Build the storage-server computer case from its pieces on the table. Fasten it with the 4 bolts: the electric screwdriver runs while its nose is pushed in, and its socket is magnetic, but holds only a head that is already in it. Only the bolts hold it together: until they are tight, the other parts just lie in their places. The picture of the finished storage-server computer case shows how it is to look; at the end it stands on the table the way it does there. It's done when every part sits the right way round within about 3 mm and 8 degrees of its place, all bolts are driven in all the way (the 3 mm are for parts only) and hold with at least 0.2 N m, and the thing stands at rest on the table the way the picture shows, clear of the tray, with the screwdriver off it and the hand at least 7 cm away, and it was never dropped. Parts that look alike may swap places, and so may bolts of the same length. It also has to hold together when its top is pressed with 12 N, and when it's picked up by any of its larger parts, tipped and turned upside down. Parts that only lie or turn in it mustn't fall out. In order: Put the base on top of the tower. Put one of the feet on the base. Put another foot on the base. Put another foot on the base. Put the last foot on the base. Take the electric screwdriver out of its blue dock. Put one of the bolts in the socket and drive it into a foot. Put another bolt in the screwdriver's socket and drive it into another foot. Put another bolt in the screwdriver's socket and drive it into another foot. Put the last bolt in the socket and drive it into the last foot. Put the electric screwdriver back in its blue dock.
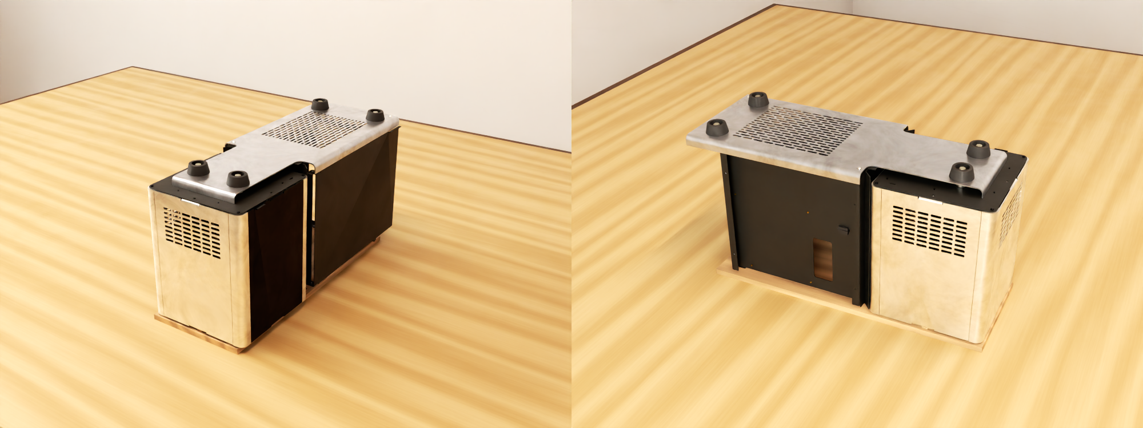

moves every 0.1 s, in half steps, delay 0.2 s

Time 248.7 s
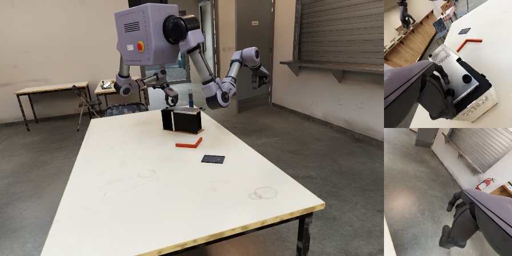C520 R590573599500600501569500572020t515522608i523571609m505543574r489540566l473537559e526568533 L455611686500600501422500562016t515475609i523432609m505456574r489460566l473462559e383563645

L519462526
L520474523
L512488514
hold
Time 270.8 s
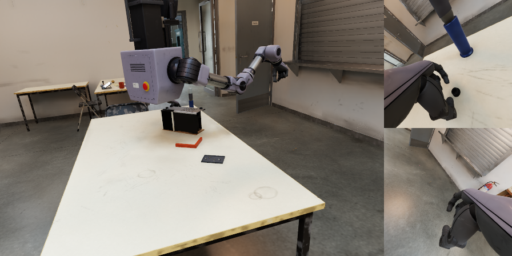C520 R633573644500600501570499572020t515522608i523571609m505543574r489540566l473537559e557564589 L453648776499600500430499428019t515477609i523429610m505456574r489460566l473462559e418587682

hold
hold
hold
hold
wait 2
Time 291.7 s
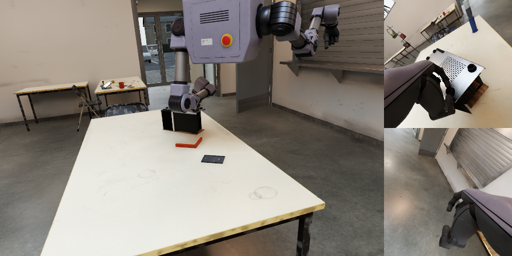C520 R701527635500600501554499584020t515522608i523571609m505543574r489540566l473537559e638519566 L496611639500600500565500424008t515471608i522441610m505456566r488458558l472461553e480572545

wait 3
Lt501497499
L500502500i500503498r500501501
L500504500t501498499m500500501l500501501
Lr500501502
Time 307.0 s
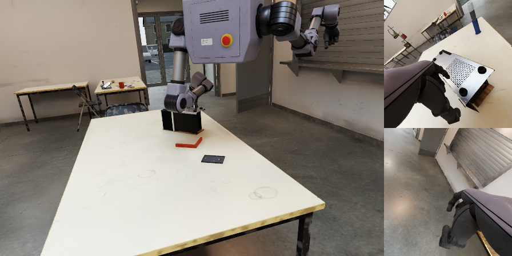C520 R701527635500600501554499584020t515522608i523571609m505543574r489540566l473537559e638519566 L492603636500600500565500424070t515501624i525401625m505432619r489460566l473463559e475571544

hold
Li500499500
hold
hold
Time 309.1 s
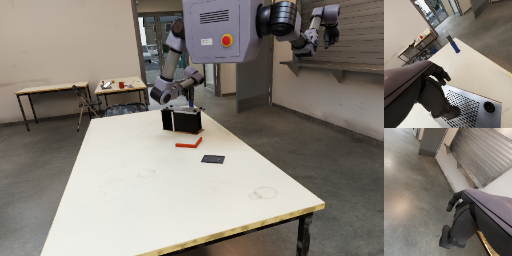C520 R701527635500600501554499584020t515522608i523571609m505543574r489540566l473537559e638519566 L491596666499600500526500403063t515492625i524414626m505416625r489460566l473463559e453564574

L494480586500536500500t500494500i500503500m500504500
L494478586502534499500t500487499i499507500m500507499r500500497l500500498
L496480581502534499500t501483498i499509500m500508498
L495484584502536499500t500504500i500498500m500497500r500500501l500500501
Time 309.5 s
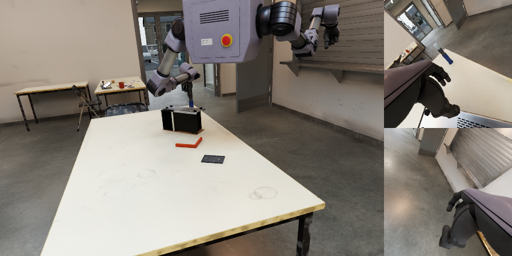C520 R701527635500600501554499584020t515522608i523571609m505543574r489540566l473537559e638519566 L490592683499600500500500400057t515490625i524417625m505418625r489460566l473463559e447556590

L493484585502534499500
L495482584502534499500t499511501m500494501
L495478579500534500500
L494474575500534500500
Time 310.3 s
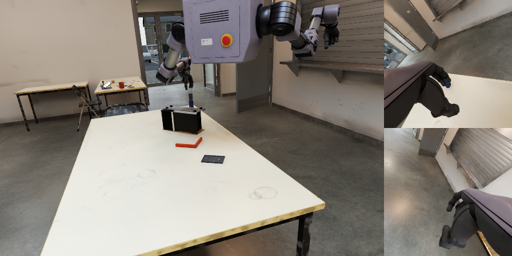C520 R701527635500600501554499584020t515522608i523571609m505543574r489540566l473537559e638519566 L488583717500600500452500412056t515489625i524418625m505418625r489460566l473463560e458545617

L499498503
hold
hold
hold
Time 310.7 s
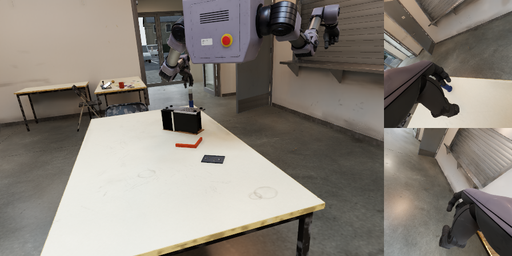C520 R701527635500600501554499584020t515522608i523571609m505543574r489540566l473537559e638519566 L487581721500600500447500415056t515489625i524418625m505418625r489460566l473463560e461543621

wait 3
B506499502
B515499506
B527498511
B537497515
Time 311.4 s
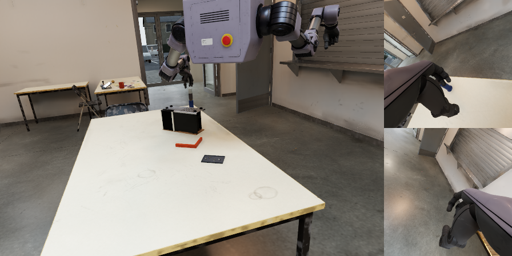C520 R701528636500600501553500584020t515522608i523571609m505543574r489540566l473537559e638519566 L487581721500600500448500415056t515489625i524418625m505418625r489460566l473463560e462543622

B546496518
B555496521
B561495523
B564495525
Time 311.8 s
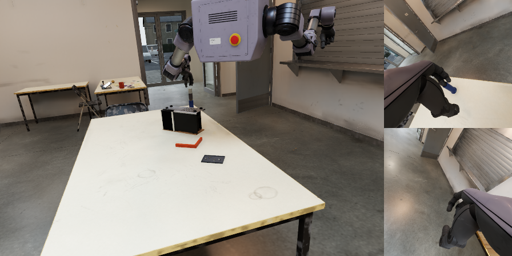C520 R706528658500600501550500587020t515522608i523571609m505543574r489540566l473537559e645519582 L488581732500600500452500413056t515489625i524418625m505418625r489460566l473463560e466543630

B568495527
B568496527
B566496526
B564496525
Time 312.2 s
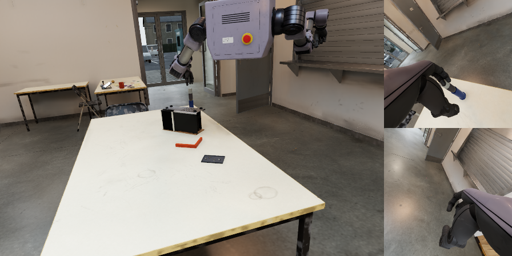C520 R711527694500600501543499590020t515522608i523571609m505543574r489540566l473537559e656519613 L489580751500600500458500409056t515489625i524418625m505418625r489460566l473463560e474543647

B559496523
B554496521
B545496518
B535497514
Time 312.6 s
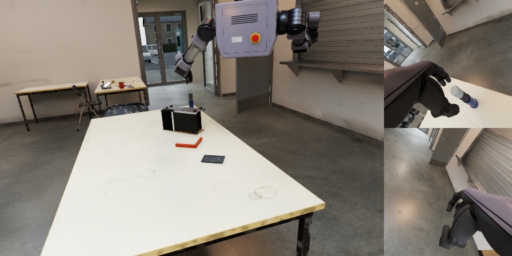C520 R714527724500600501537500593020t515522608i523571609m505543574r489540566l473537559e665518644 L488581767500600500464500407056t515489625i524418625m505418625r489460566l473463560e481543665

B526498511
B515499506
hold
hold
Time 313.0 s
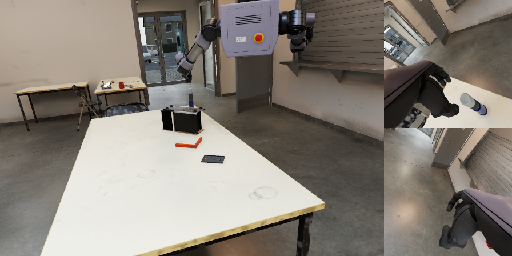C520 R714527746500600501532499595020t515522608i523571609m505543574r489540566l473537559e669518663 L486580779500600500469500405056t515489625i524418625m505418625r489460566l473463560e484543676

hold
hold
hold
hold
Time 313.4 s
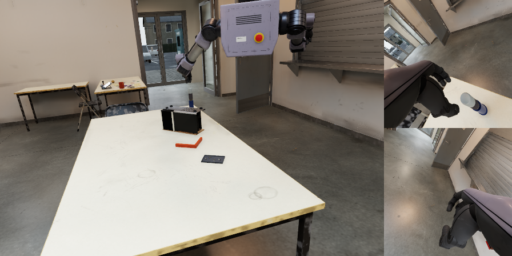C520 R714527747500600501532499595020t515522608i523571609m505543574r489540566l473537559e669519664 L486581779500600500469500405056t515489625i524418625m505418625r489460566l473463560e484543676

hold
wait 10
L500504500
L497514499
L494522497
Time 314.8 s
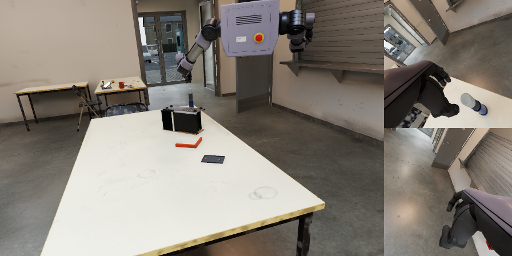C520 R714527747500600501532499595020t515522608i523571609m505543574r489540566l473537559e669519664 L486580779500600500469500405056t515489625i524418625m505418625r489460566l473463560e484543676

L494526497
L495522499
L499514498
hold
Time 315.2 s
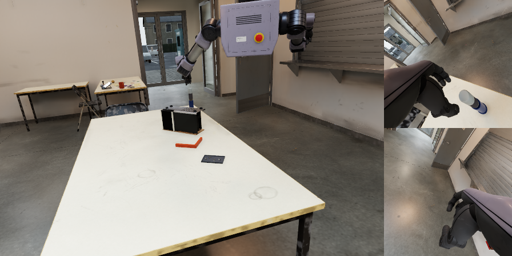C520 R714527747500600501532499595020t515522608i523571609m505543574r489540566l473537559e669519664 L485584779500600500469500405056t515489625i524418625m505418625r489460566l473463560e485543676

L500500500
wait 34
L505500497
L513502495
L520518491
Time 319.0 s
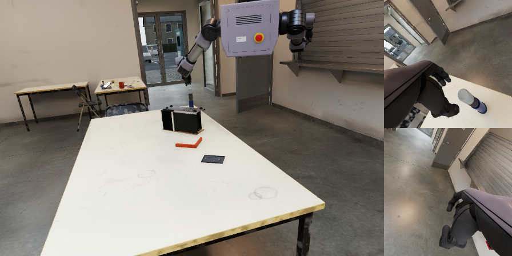C520 R714527747500600501532499595020t515522608i523571609m505543574r489540566l473537559e669519664 L485586778500600500469500405056t515489625i524418625m505418625r489460566l473463560e485544676

L520540491
L514552492
L507556496
L501556497
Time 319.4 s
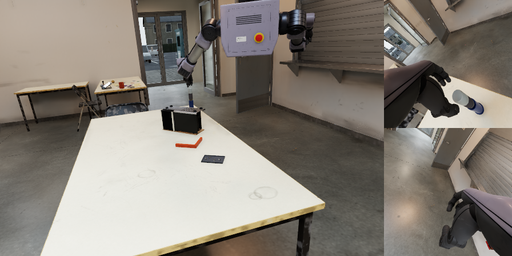C520 R714527747500600501532499595020t515522608i523571609m505543574r489540566l473537559e669519664 L488590777500600500469500405056t515489625i524418625m505418625r489460566l473463560e486546674

L499556498
L499556498
L499556498499498498500
L500546500
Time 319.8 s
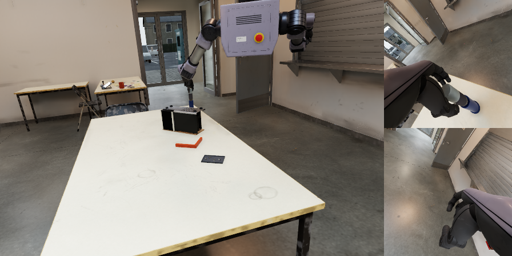C520 R714527747500600501532499595020t515522608i523571609m505543574r489540566l473537559e669519664 L489602776500600500469500405056t515489625i524418625m505418625r489460566l473463560e490549674

L501534502
L501520502
hold
hold
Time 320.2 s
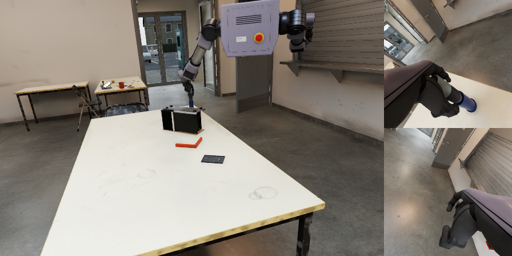C520 R714527747500600501532499595020t515522608i523571609m505543574r489540566l473537559e669519664 L489612776501600499470500405056t515489625i524418625m505418625r489460566l473463560e494550675

hold
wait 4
L500502500
L500506500
L501510502
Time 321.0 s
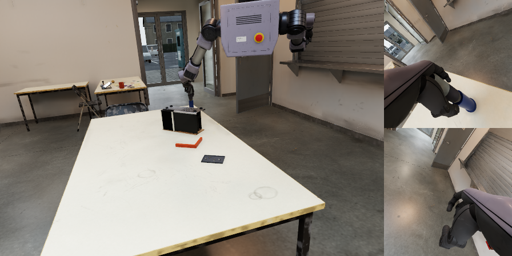C520 R714527747500600501532499595020t515522608i523571609m505543574r489540566l473537559e669519664 L489613776501600499470500405056t515489625i524418625m505418625r489460566l473463560e495550676

L500512500
L501514497
L501516497
L501516497
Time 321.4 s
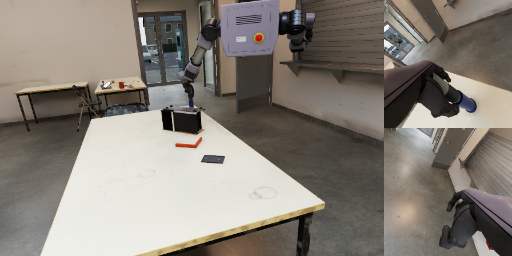C520 R714527747500600501532499595020t515522608i523571609m505543574r489540566l473537559e669519664 L489614777501600500470500405056t515489625i524418625m505418625r489460566l473463560e496550676

hold
hold
L502516492
Lt500499500i500502500m500502500
Li500505500m500505500
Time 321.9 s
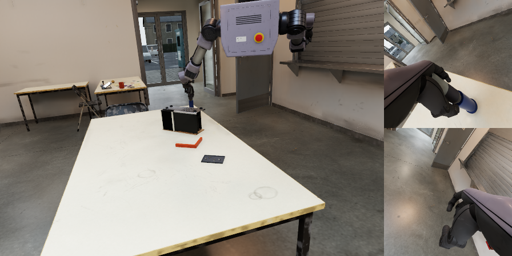C520 R714527747500600501532499595020t515522608i523571609m505543574r489540566l473537559e669519664 L489615777500600500470501405056t515489625i524418625m505418625r489460566l473463560e496550677

L501514490
Li500505500m500505500
Li500505500m500505500
Li500505500m500505500
Li500505500m500505500
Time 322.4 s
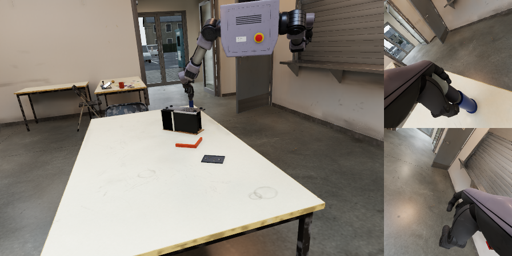C520 R714527747500600501532499595020t515522608i523571609m505543574r489540566l473537559e669519664 L489615777500600500470501405050t515489625i523424625m505424625r489460566l473463560e496550677

Li500505500m500505500
Li500505500m500504500
Li500505500m500505500
Li500505500m500505500
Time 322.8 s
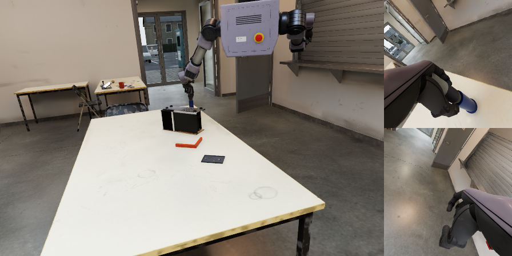C520 R714527747500600501532499595020t515522608i523571609m505543574r489540566l473537559e669519664 L489615777500600500470501405044t515488625i523429625m505430625r489460566l473463560e496550677

Li500505500m500505500
Li499505500m500505500
Li499505500m500505500
Li500501500m500505500
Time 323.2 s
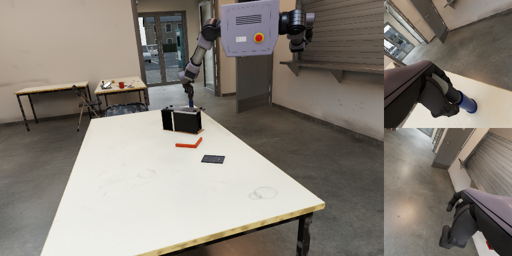C520 R714527747500600501532499595020t515522608i523571609m505543574r489540566l473537559e669519664 L489615777500600500470501405037t515488625i522436626m505437625r489460566l473463560e496550677

Lm500502500
L501516490t501484498i499508497m500504497r500500499l500500499
Lt502468493i499516494m500511494r500500497l500500498
L501518490t504457485i498523490m500519489l500500497
Li498524490m500519490r500500497
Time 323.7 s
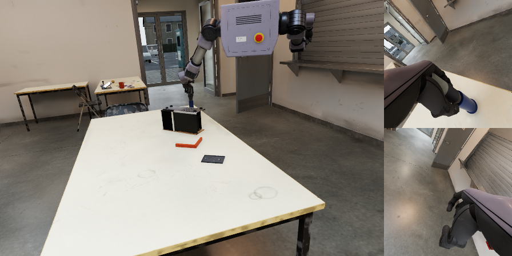C520 R714527747500600501532499595020t515522608i523571609m505543574r489540566l473537559e669519664 L489615777500600501470501405032t515485624i522438626m505440625r489460566l473463560e496550677

Lt504462486r500500497l500500498
Ll500500498
L501516490r500500497l500500498
Lr500499497l500500498
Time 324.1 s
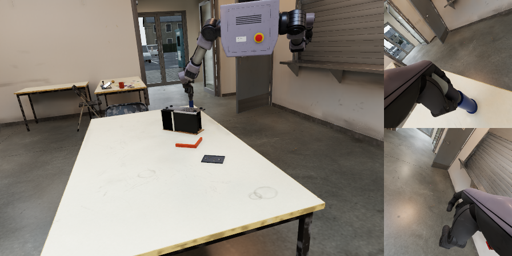C520 R714527747500600501532499595020t515522608i523571609m505543574r489540566l473537559e669519664 L489615777500600501470501405025t515480624i522439625m505441624r489460562l473463556e496550677

Ll500499498
Lr500499498l500499498
Lr500499498l500499498
Ll500499498
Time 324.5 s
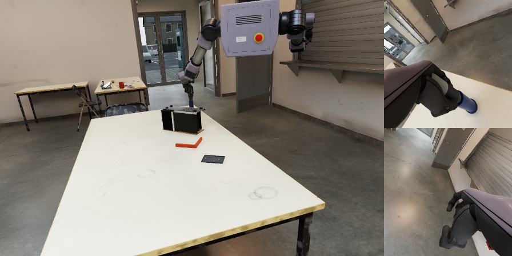C520 R714527747500600501532499595020t515522608i523571609m505543574r489540566l473537559e669519664 L489615777500600501470501405025t515480624i522439625m505441624r488459558l473462554e496550677

Lr500499499
Lr500498499l500499499
Ll500499499
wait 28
Li498524489
hold
hold
hold
hold
hold
R499504494t500502500i500497500 L502512492
R493512481t500506500i499494500 L502504492
R489528465t500509500i499491500 L503488494
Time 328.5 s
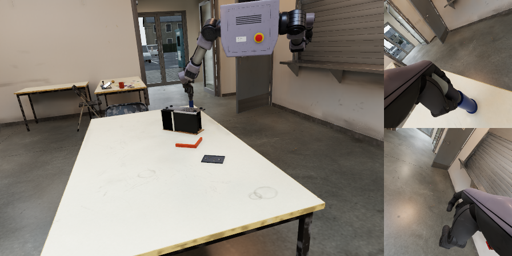C520 R714527747500600501532499595020t515522608i523571609m505543574r489540566l473537559e669519664 L489615777500600501470501405025t515480624i522439625m505441624r488457555l472460550e496550677

R484550452t500510500i499495500 L506464494
R477568444i499495500 L505444497
R477582440t501495500i500498499 L500436500
R480582442t501501498i499491496m500500498r500500499l500500499 L497438502
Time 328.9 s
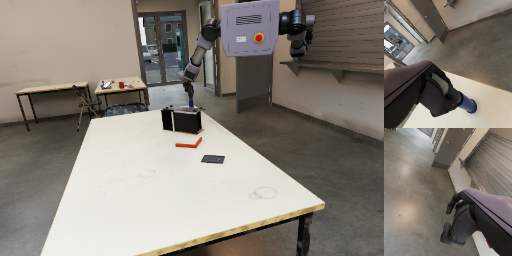C520 R712531742500600501532499595009t515529608i522564610m505543574r489540566l473537559e669528660 L489613777500600500470500405025t514480624i522439625m505441625r488457555l472460550e495551676

R482582441t502512494i499483491m500500497r500500497l500500497 L501438502
R483576443t503522489i498479486m500500497 L503440501
R485580442t502518491i499486491m500500497r500500497l500500497 L501442502
R485582442t499496504i501509505m500500503r500500503l500500503 L501442502
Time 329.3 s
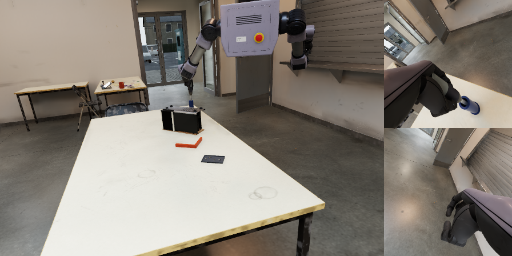C520 R707550728500600501532499595000t516535606i521553605m505543572r489540565l473537558e666546647 L490599777500600500470500405025t515480624i522439625m505441625r488457555l472460550e490549674

R485580442i501509505l500500503 L508442498
R482580441t499494504 L520442486
R481580446r500500501 L538454469
R481582446 L551462457500502500500
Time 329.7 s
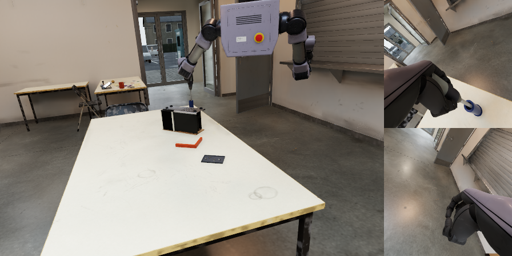C520 R704564717500600501532499595000t516539606i521553606m505543572r489540564l473537558e664559631 L490588777500600500470500405025t514480624i522439625m505441625r488457555l472460550e486546674

R480582445 L559466454
R479584443 L562470455
R480584442 L562472455
R482584441 L563474452
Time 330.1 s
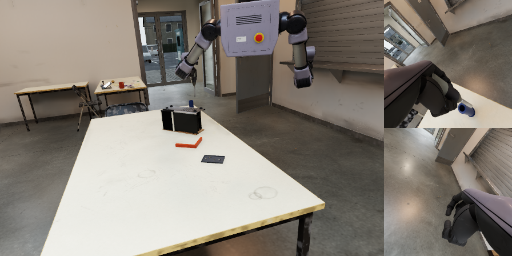C520 R700581705500600501532499595002t515534608i522559609m505543574r489540566l473537559e660568614 L499578770500600500469500405025t515480624i522439625m505442625r488457555l472460550e482548667

R485580442 L561474453
R486582443 L562472455
R485584442 L562470455
R482584441 L561470453
